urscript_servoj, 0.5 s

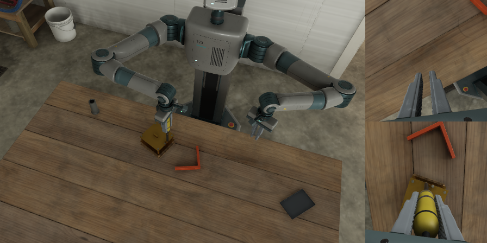R joints 98 28 -91 110 -82 90 2, 541 -86 221, -1 0 -100, 98 -18 -1, 31. L joints 100 66 -92 131 98 -93 -137, 446 331 218, 0 0 -100, -36 -93 0, 14. Torso joints 666. Base. Camera 1308 218 1468, -54 -16 -82, -32 95 2
servoj([1.7138, 0.4951, -1.5916, 1.9186, -1.4281, 1.5770, 0.0295]) # right
rq_move(193) # right
servoj([1.7482, 1.1596, -1.5994, 2.2843, 1.7082, -1.6220, -2.3871]) # left
rq_move(227) # left
set_torso([0.666])
set_base([0.000, 0.000, 0.0000])

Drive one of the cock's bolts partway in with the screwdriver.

servoj([1.7124, 0.4986, -1.5944, 1.9314, -1.4394, 1.5739, 0.0379]) # right
rq_move(255) # right
set_base([0.000, 0.000, 0.0004])
